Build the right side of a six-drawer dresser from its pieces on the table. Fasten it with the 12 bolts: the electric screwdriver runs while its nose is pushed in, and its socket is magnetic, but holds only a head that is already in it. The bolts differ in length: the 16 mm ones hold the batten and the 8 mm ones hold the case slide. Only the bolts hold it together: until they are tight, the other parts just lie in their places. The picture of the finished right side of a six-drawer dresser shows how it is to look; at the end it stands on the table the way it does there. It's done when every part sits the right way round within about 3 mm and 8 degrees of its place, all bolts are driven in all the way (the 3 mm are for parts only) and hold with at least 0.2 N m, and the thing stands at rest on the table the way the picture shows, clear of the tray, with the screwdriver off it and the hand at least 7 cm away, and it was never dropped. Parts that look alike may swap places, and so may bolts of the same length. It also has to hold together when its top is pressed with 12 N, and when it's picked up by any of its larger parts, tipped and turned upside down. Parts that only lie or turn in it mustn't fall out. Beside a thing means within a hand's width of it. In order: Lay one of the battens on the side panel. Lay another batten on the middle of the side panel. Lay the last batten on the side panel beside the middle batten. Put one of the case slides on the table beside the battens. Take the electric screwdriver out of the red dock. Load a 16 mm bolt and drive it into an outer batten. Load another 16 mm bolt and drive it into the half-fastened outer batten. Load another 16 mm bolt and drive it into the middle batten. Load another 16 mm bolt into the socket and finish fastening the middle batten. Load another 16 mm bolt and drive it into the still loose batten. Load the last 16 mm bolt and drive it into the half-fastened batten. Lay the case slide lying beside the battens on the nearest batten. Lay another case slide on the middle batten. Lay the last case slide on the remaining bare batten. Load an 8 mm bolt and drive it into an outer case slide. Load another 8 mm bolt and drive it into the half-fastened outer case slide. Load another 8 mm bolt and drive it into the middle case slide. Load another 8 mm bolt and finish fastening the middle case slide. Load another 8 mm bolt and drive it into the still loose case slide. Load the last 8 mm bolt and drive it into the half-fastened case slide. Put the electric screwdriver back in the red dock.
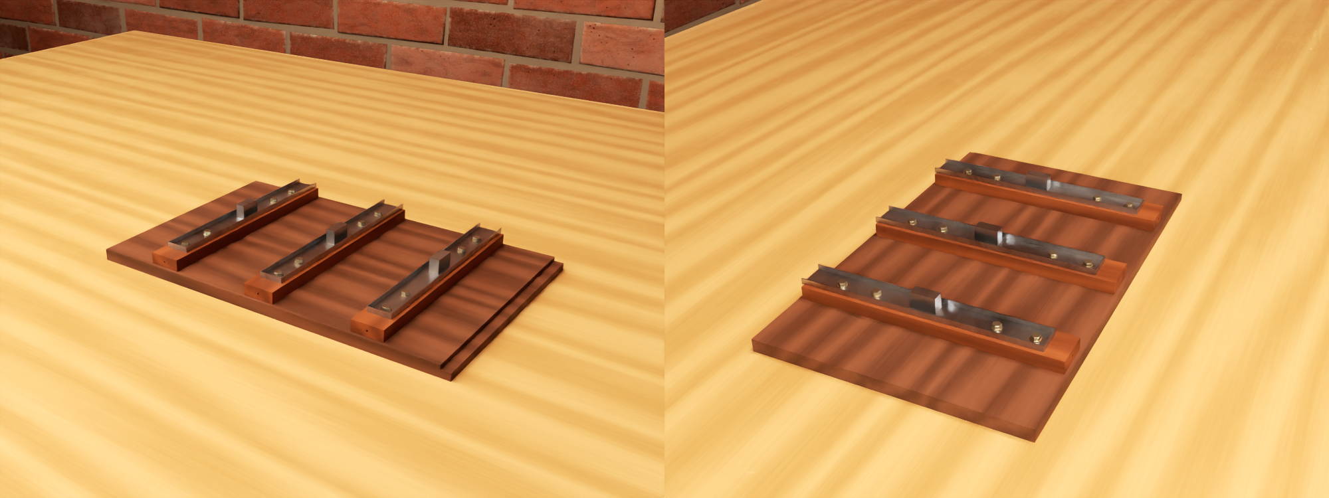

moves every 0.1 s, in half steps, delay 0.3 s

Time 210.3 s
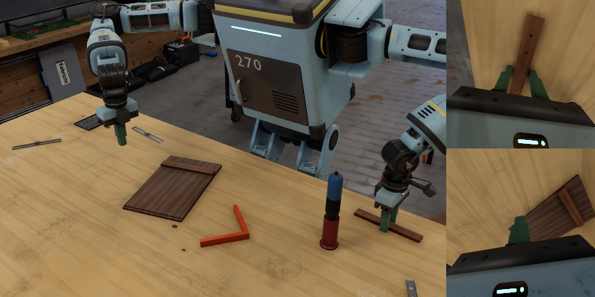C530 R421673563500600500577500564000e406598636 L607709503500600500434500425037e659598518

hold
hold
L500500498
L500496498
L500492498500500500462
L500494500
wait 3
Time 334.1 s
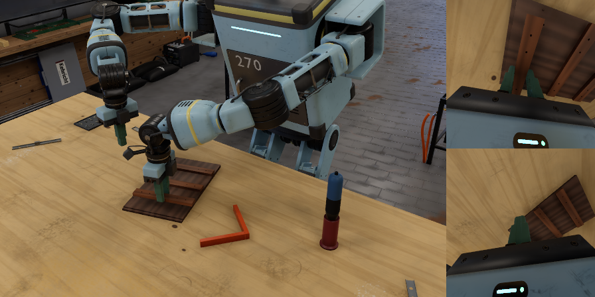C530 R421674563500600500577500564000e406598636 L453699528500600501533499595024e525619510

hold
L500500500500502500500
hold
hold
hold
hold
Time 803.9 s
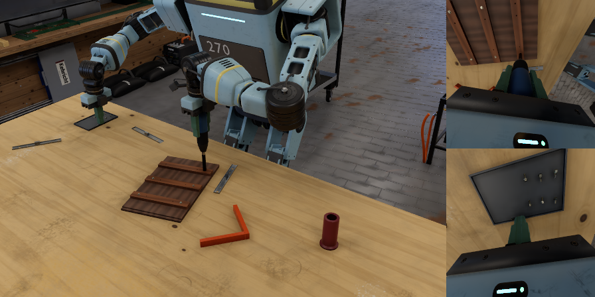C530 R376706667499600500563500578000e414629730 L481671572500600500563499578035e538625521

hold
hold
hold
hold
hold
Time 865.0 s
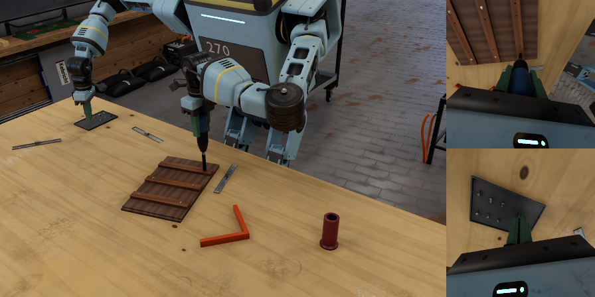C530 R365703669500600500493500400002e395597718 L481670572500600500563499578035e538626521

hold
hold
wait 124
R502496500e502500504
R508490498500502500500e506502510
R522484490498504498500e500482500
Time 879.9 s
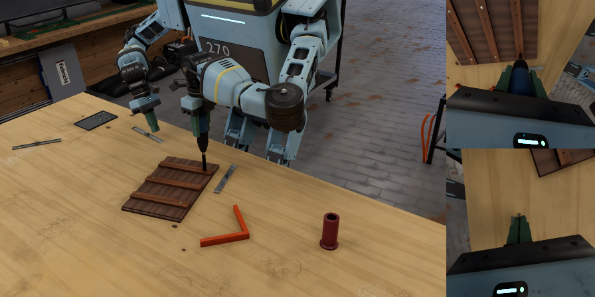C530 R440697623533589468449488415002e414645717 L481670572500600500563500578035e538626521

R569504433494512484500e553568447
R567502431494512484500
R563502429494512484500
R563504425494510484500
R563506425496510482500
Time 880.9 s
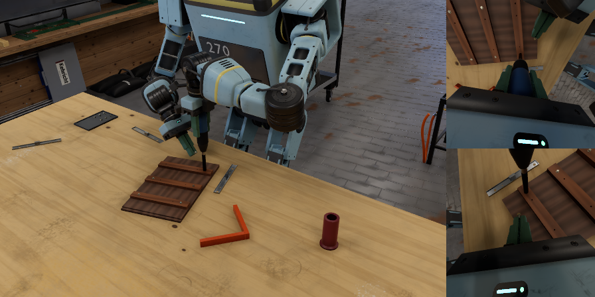C530 R473699587549573453432499427002e436673689 L481670572500600500563499578035e538626521

R500520500
R500514502e508502502
R500508502
hold
hold
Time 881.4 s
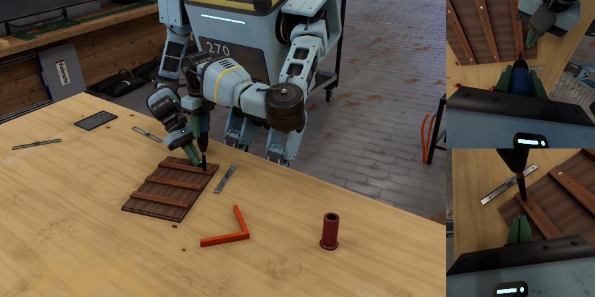C530 R477705582551571451430500428002e441676685 L481670572500600500563500578035e538626521

hold
hold
hold
hold
hold
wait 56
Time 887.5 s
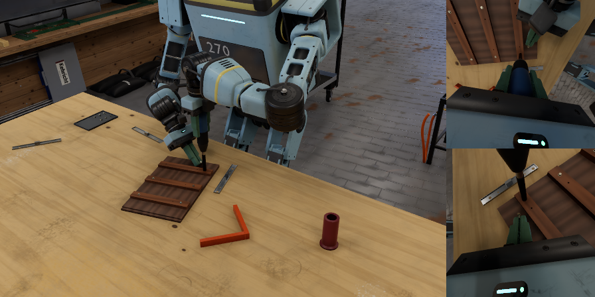C530 R477705582551570450430500428002e442676685 L481670572500600500563500578035e538626521

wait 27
L500496500
L500494500
L500490500
L500486500
L500486502
L500490500
L498492500
hold
L500496500
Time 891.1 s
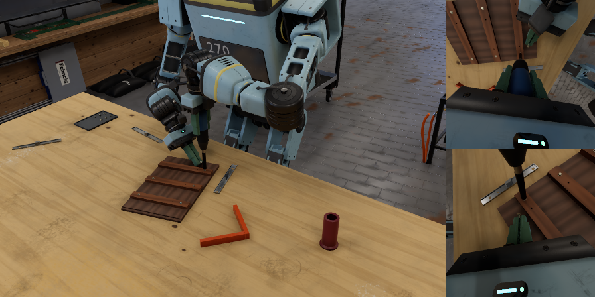C530 R477705582551570450430500428002e442676685 L481668572500600500563500578035e537625520

hold
hold
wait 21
R500502502 L498490500e498488498
R498494500502498500500 L498480500e496476494
R492482494498496496500 L490466498500506500500e488456490
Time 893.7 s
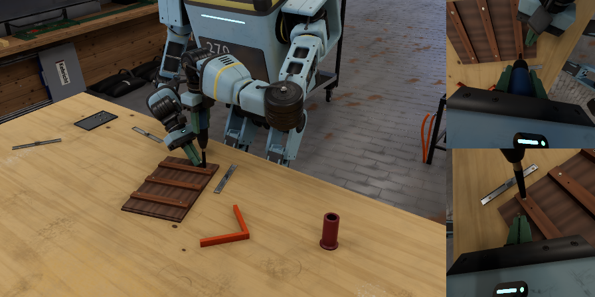C530 R477705582551570450430500428002e442676685 L481668572500600500563500578035e537625520

R486470488494494492500 L478456494500514500500
R476468480492490486500 L460450487500522500500
R468474472488486478500 L446450481500530500500
R463480463484484474500 L434450477500538500500
R459482461484484474500e483496460 L428450477500542502500e456450509
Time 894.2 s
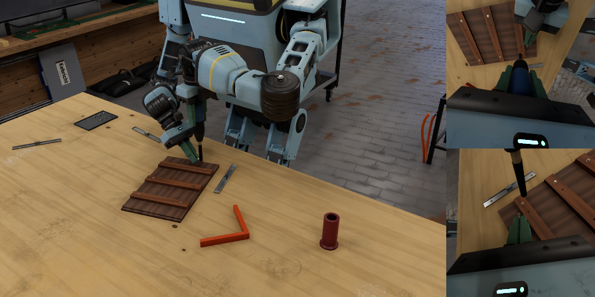C530 R475700580556567451433501426002e439675684 L477660571500600500568499573035e534617519

R457482459482484474500 L428452477500542502500e458434511
R457480459482484472500 L432456477498540502500
R457480459482484472500 L442466481498534502500
R459484461482484474500 L456482487500526500500
R465484465482486476500 L472492492500516500500
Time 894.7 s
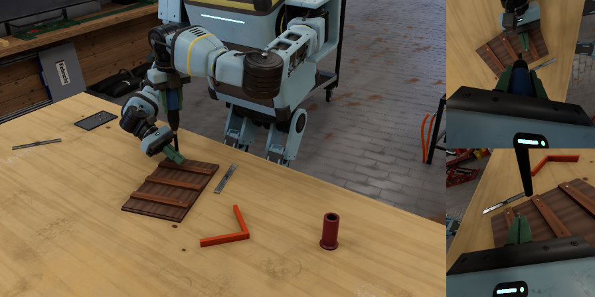C530 R462694569578541453447504415002e432673671 L457646565500600500592500540035e521602523

R468482472486490478500 L486502496500508502500
R478486480490492484500 L496506498
R486488484492494490500 L500504500500500500500
R492492490
R496496498
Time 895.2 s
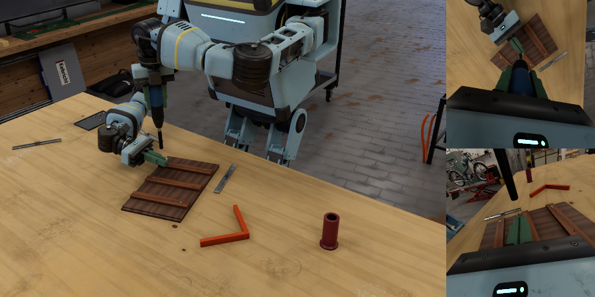C530 R452690561590516459458501409002e430669655 L450644563500600500596500527035e517601526

hold
hold
hold
hold
hold
hold
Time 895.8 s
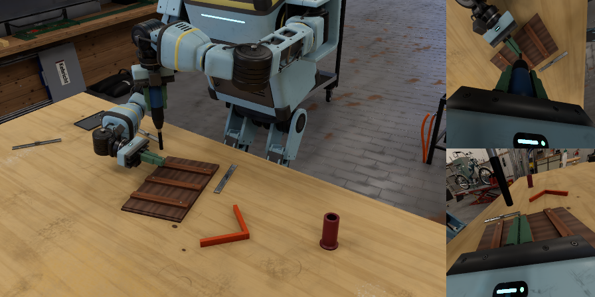C530 R451688560591514460459500409002e429668653 L450645563500600500596500527035e517601526

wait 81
R500496502
R500488506498500498500
R498482510
R498480512
R498482510
R498484508
R498488504
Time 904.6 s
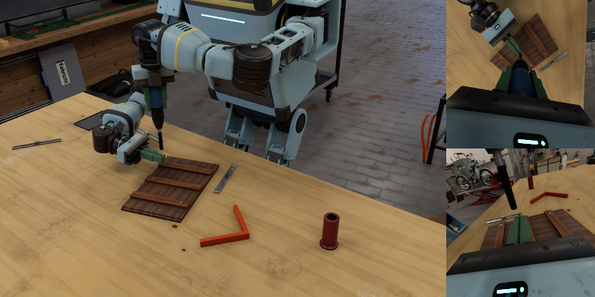C530 R451685561591513460459500409002e429669655 L450645563500600500596500527035e517601526

R498490500
R498494500
R500492500
R500494498
R498494496
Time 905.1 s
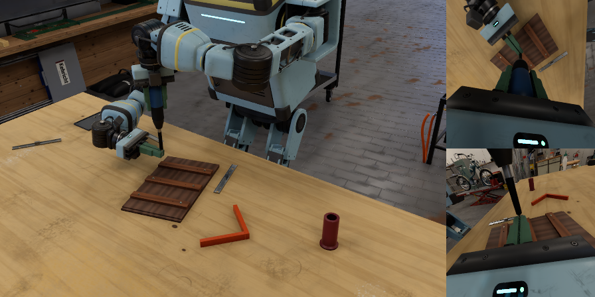C530 R451682562591513460459500409002e428669656 L450644563500600500596500527035e517601526

hold
R502496498
R504496502
R504496504
R502498504
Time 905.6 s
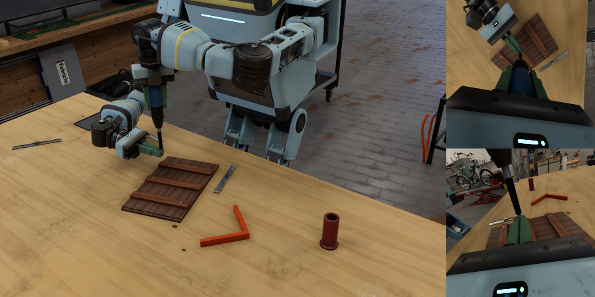C530 R451682562591513460459500409002e428669656 L450644563500600500596500527035e517601526

R500498504 L498502500
R498498502
R496498500
R496498498
R500496496
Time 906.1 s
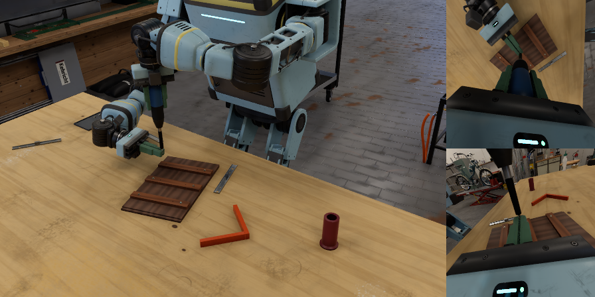C530 R451682563590513459459500409002e428669657 L450644563500600501596499527035e517601526

R502498498 L500502500498484500500e500494500
R502498502 L500502500500456500500
L498502500500440500500
L498502500500436500500
L498502500500436500500
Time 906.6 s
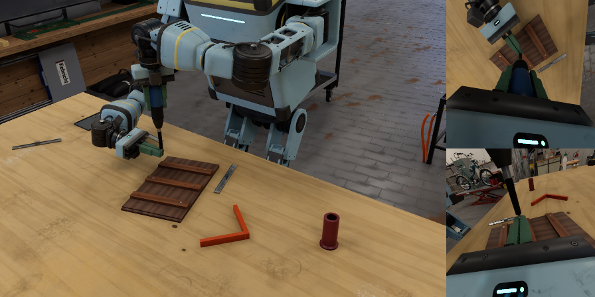C530 R451682562591513460459500409001e428669656 L450644563500600500593500536035e517600526

L498502500500436500500
L498502500498436500500e500498500
L500502500498434500500
L500502500500436502500
L500502498500436502500
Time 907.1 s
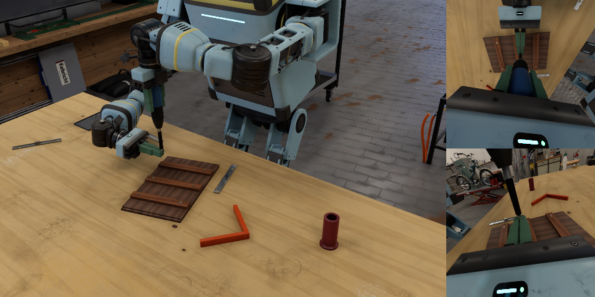C530 R451682562591513460459500409001e428669657 L450644563500600500556499583035e516601526

L498502500500452500500
L498502500500480500500
hold
hold
hold
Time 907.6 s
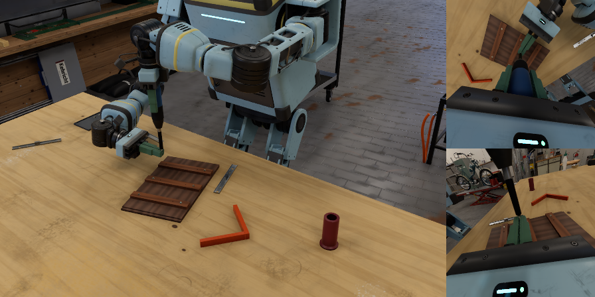C530 R451682562591513460459500409001e428669657 L449644563500600500507500600035e516602526

hold
hold
hold
R502498500
R502502500
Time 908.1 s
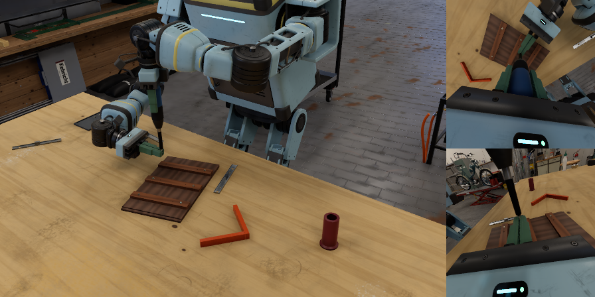C530 R451682562591513460459500409001e428669657 L449644563500600500507500600035e516602526

R500506500
R500506502
hold
L500496500
R500502500
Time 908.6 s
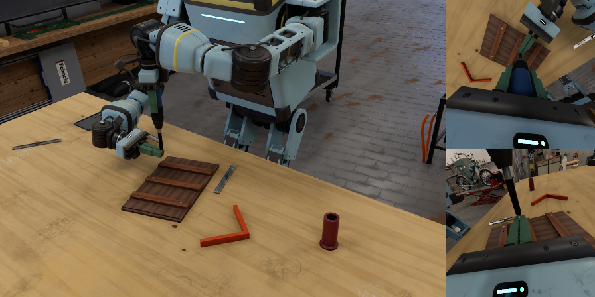C530 R451683562591512460459500409001e428669656 L449645563500600500508500600035e516602526

hold
hold
hold
hold
hold
R500498500
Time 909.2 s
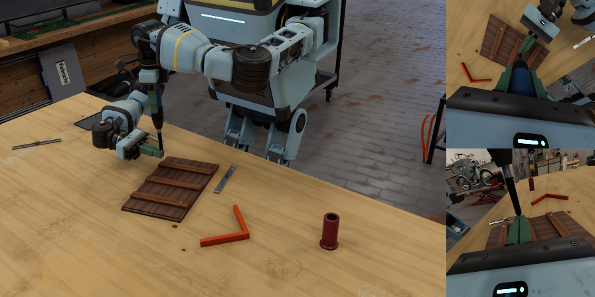C530 R451683562591512460459500409001e428669656 L449645563500600500508500600035e516602526

R500496500 L500498500500510500500
L500498502500532500500
L500496502500548500500e500492498
L500496502500554500500
L502498500500556500500
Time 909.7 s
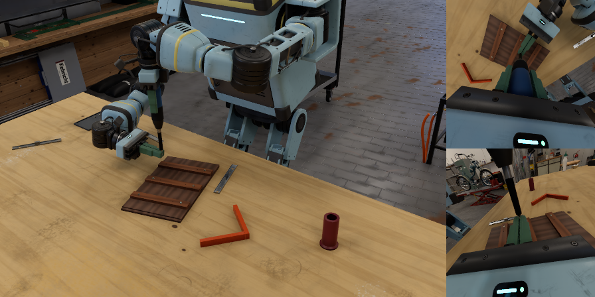C530 R451682562591512460459500409001e428669657 L449645563500600500514500599035e516602526

L502498500500556500500
L502498500500544500500
L500498502500522500500
hold
hold
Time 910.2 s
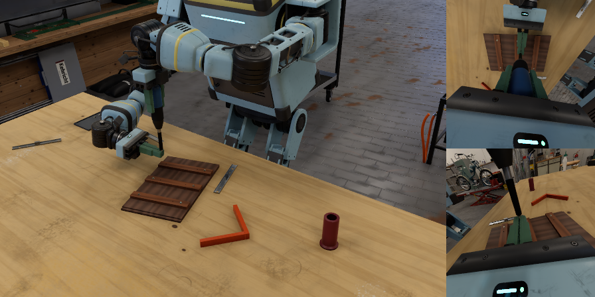C530 R451682562591512460459500409001e428669657 L450645563500600500560500580035e516602526

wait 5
R500498500
R498496500
hold
R498496502
R498496502
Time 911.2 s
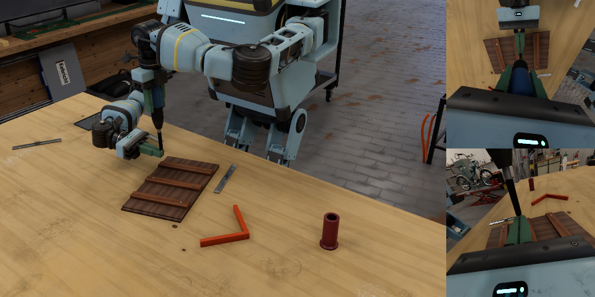C530 R451682562591513460459500409002e428669657 L449645563500600500565500576035e516602526

R498498498
R500498496
R502498496
R504498498
R504498502
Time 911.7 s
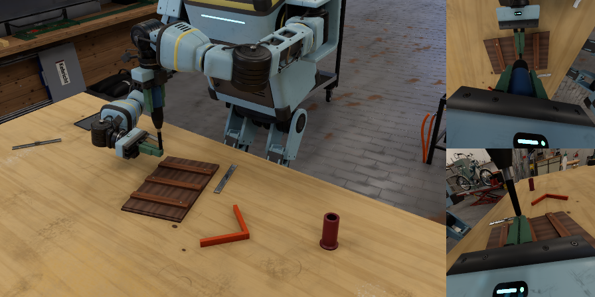C530 R450682562591513460459500409002e427669657 L449645563499600500564500576035e516602526

R504498504
R502498504
R500498502
R496498500
L500500498498480502500
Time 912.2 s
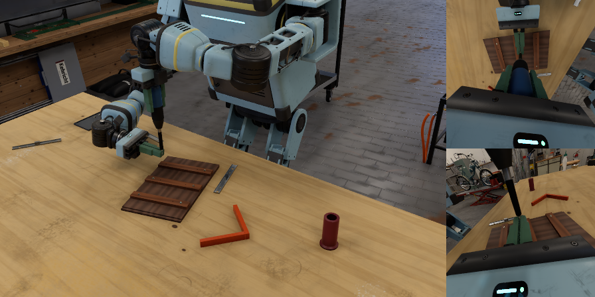C530 R451682563591513460459500409002e428669657 L450645563501600500565499576035e516601526

R500498498 L500500498498454500500
L500500498500440500500e500496500
L500500498500436500500
L498500500500436500500
R502498500 L500500500500436500500
